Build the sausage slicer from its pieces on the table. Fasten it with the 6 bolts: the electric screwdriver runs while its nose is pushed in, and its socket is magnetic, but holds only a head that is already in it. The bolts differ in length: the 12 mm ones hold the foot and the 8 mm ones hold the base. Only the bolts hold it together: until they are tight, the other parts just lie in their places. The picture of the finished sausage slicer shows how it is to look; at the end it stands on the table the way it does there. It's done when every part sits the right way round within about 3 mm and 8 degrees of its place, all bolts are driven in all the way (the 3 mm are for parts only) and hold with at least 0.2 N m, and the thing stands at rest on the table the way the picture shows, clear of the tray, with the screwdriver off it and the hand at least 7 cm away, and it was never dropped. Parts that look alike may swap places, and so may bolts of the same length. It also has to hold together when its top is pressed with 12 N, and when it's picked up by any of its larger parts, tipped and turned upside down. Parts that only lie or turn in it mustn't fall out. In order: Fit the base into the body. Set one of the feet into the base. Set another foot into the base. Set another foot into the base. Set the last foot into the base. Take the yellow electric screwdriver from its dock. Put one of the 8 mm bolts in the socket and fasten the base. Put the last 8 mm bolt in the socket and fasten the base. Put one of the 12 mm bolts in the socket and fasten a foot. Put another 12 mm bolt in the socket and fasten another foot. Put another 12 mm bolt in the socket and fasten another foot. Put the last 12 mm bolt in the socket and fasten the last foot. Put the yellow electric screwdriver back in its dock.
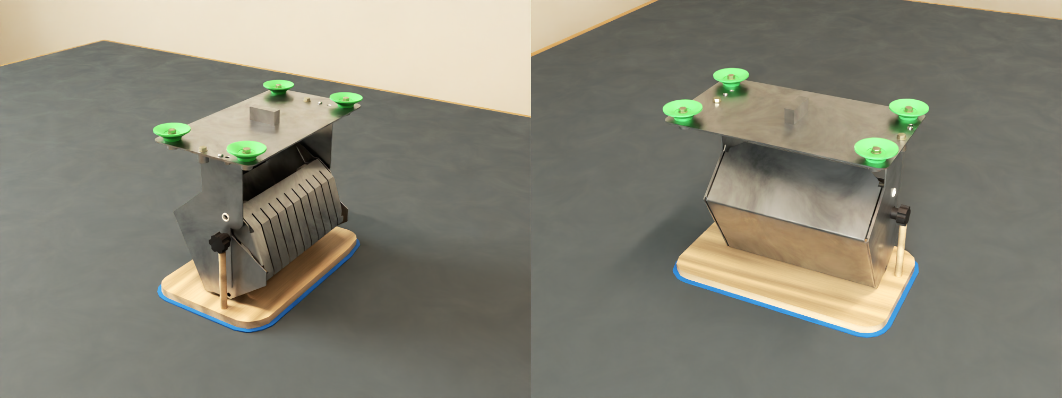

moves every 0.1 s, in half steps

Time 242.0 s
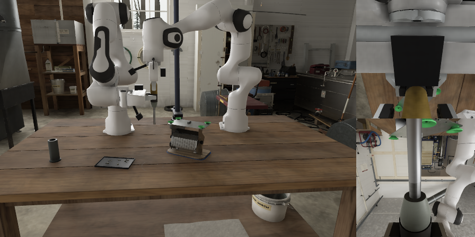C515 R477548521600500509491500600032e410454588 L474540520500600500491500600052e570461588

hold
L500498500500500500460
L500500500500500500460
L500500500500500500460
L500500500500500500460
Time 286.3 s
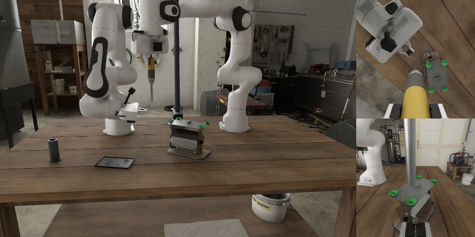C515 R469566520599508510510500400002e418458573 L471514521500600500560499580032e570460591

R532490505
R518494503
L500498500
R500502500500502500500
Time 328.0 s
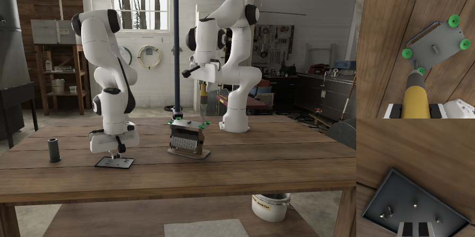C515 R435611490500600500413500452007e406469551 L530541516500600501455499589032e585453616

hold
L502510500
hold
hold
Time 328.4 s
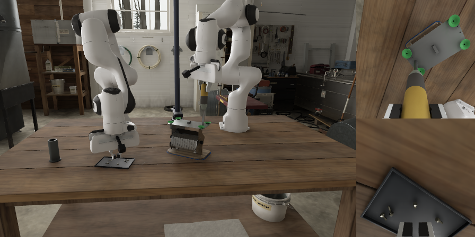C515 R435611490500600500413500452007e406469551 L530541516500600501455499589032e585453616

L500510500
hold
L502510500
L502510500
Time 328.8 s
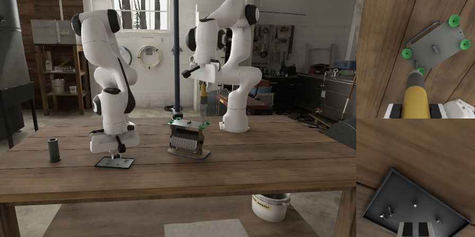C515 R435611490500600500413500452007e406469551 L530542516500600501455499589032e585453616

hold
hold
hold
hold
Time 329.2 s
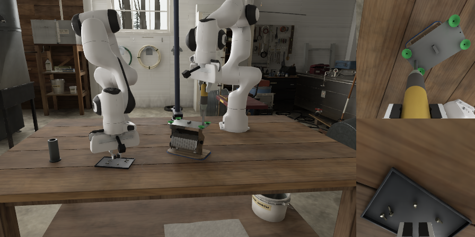C515 R435611490500600500413500452007e406469551 L530542516500600501455499589032e585453616

hold
hold
hold
hold
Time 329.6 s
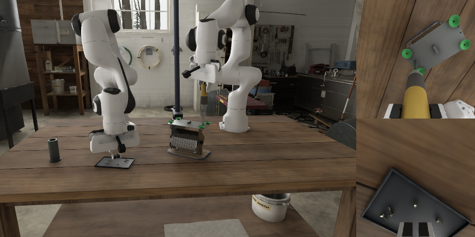C515 R435611490500600500413500452007e406469551 L530542516500600501455499589032e585453616

hold
hold
hold
hold
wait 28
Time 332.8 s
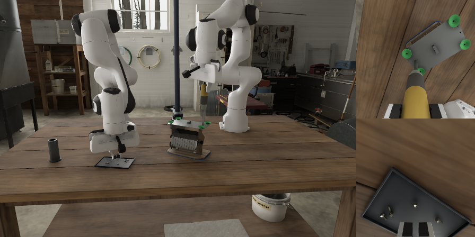C515 R435611490500600500413500452007e406469551 L530542516500600501455499589032e585453616

hold
hold
hold
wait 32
R500506500
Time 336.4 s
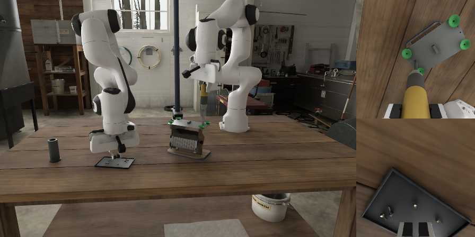C515 R435611490500600500413500452007e406469551 L530542516500600501455499589032e585453616

R500514498
R500520498
R500520498
R502518502
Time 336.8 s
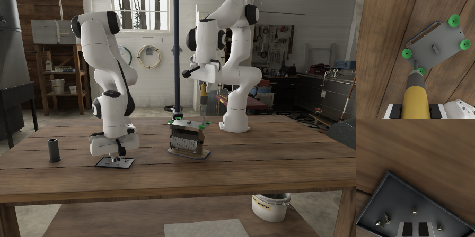C515 R435614490500600500412500452007e407471548 L530542516500600501455499589032e585453616

R502512502
hold
R500504500
hold
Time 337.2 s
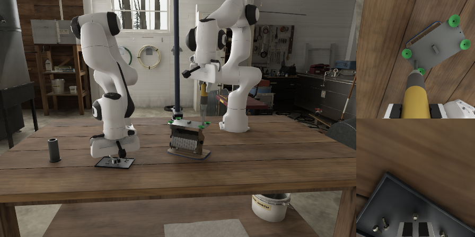C515 R436616490500600500413500452007e407473547 L530542516500600501455499589032e585453616

R500504502
hold
R500502500
R500502498
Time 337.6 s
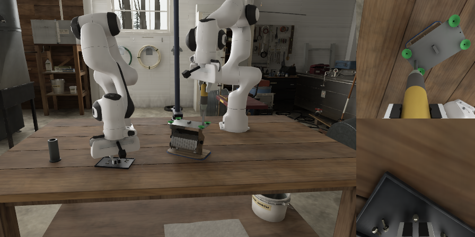C515 R436616490500600500413500452007e407473547 L530542516500600501455499589032e585453616

R500504500
R500504500
hold
R500502500
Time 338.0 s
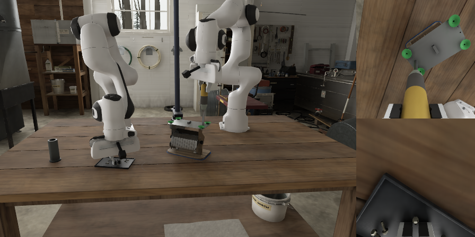C515 R436617490500600500412500452007e407473546 L530542516500600501455499589032e585453616

hold
hold
R498502500
hold
hold
R500504502
hold
hold
hold
hold
hold
R500502500
hold
R500500500
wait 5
R500500500500500500497
hold
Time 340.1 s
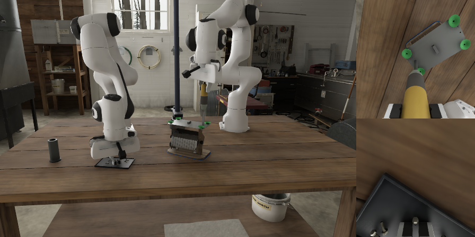C515 R436617490500600500413500452007e407473546 L530542516500600501455499589032e585453616

hold
R500500500500500500497
hold
hold
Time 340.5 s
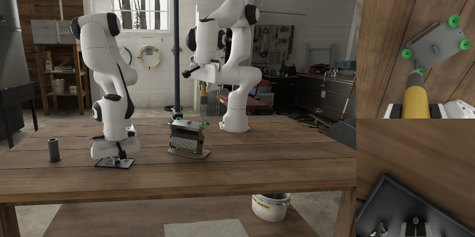C515 R436617490500600500412500452002e407473546 L530542516500600501455499589032e585453616

R500500500500500500504
hold
hold
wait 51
R500498500
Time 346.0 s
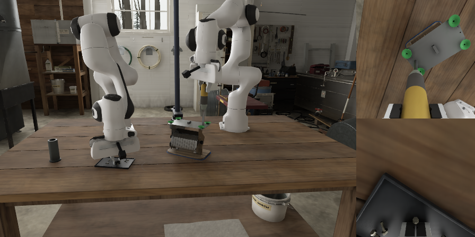C515 R436617490500600500413500452002e407473546 L530542516500600501455499589032e585453616

R500488500
R500476500500502500500
R503462505500520500500
R505454509502542500500
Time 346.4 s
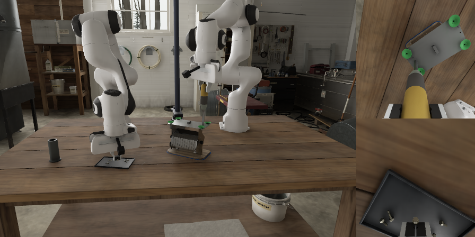C515 R436613491500600500410500457002e407470550 L530542516500600501455499589032e585453616

R509458510500560500500
R510472514502570500500
R512478516502574500500
R510478516500574500500
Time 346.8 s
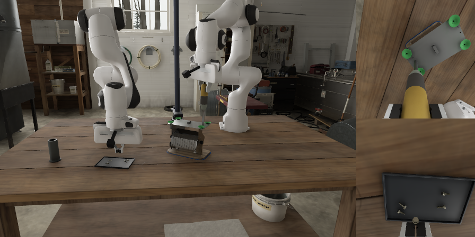C515 R438605494500600500401500514002e411465557 L530542516500600501455499589032e585453616

R510478516500574500500
R512480516500574500500
R512478516500574500500
R511478518500574500500
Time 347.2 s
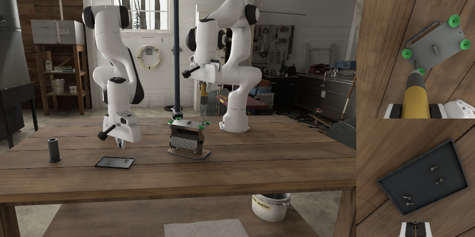C515 R441600497500600500424500565002e415461564 L530542516500600501455499589032e585453616

R511480518500574502500
R512482516499574504500
R512482514499576504500
R512480514499576506500
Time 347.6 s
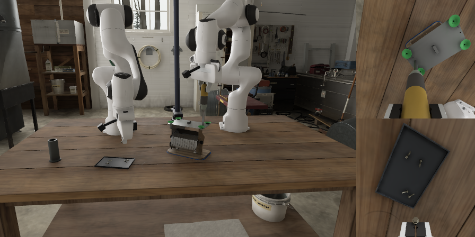C515 R443596500498600500465500594002e418459570 L530542516500600501455499589032e585453616

R512480514498574510500
R512478514498574512500
R510480516502574514500
R510480516506574515500
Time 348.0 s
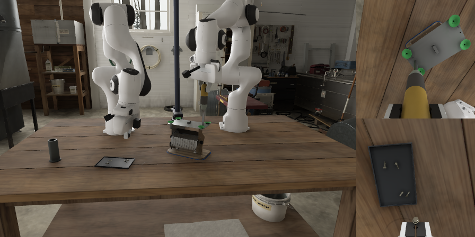C515 R446592504488599504528499596002e420457576 L530542516500600501455499589032e585453616

R512480516507572517500 L502498500
R512480516511572520500 L500482502498498500500
R511480518515572519500 L485462504498494500500
R509480518519572517500 L465444506498490500500
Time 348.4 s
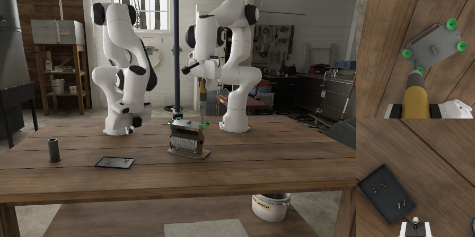C515 R448587508481596521574500567002e421457577 L528536516500600500452500588032e585453618

R511480518524570516500 L436442506500484500500
R511480518528570515500 L414450504500476500500
R513480518533570511500 L402454506500472500500
R513480518537568508500 L399454510500474500500
